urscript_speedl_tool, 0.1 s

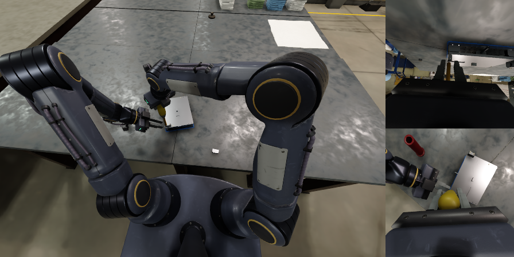R -146 480 407, -26 92 30, 76 0 65, 34. L -167 619 395, 75 64 14, -19 0 98, 20. Base. Camera 692, 0 86 51, 100 0 0

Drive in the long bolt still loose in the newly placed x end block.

speedl(in_tool([-0.001, 0.000, 0.003, 0.00, 0.00, 0.00]), a=5) # right
rq_move(254) # right
speedl(in_tool([0.000, 0.000, 0.000, 0.00, 0.00, 0.00]), a=5) # left
rq_move(209) # left
set_base([0.000, 0.000, 0.00])
